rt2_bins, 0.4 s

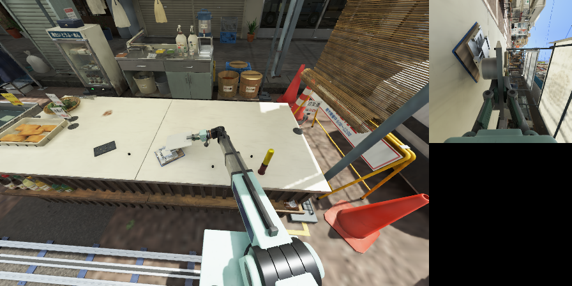R 725 397 119, -17 97 -15, -3 15 99, 7. Base. Head 3 48. Camera 34 175 858, 66 4 -75, 6 -100 0

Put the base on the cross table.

0 122 167 114 136 131 184 255 128 128 128 128 128
